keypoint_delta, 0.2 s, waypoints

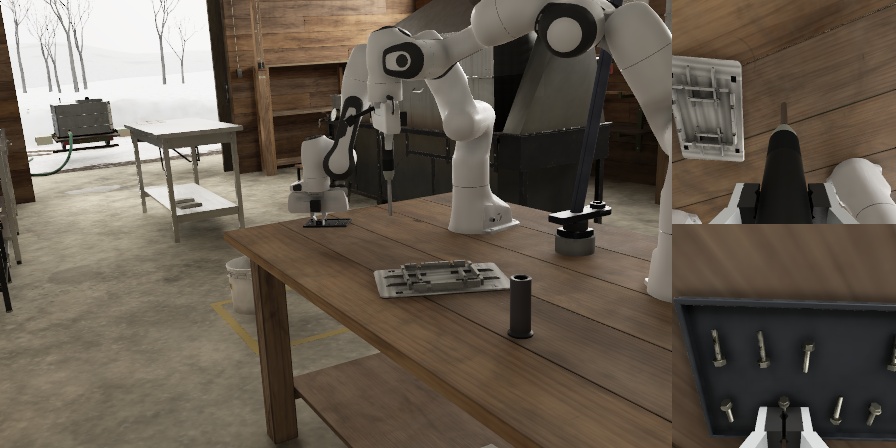R -88 508 2096, 0 100 1, 98 0 -17, 2. L 119 209 1673, -1 100 0, -11 0 99, 32. Camera 523, -2 24 97, 100 6 0

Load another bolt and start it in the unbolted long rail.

R500500500504500499496500501 L500499500504500469497500531
